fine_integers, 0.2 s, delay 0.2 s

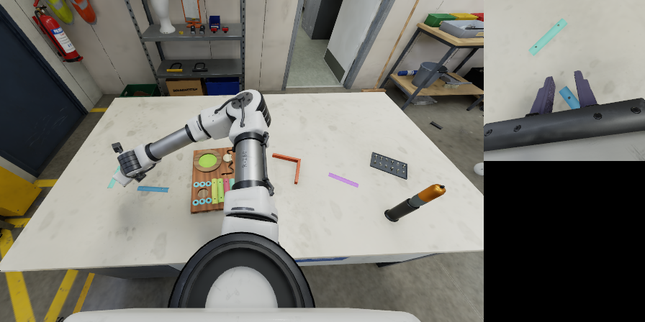R 634 431 81, 33 53 -79, 85 -52 1, 32. Base. Head 0 52. Camera 245 0 668, 62 0 -79, 0 -100 0
63448,43096,8146,-23540,-13262,-8200,3206,0,0,0,-6,9070

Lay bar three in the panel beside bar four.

63929,47294,8294,-26046,-9600,-9005,3206,1,-14,0,-21,9071
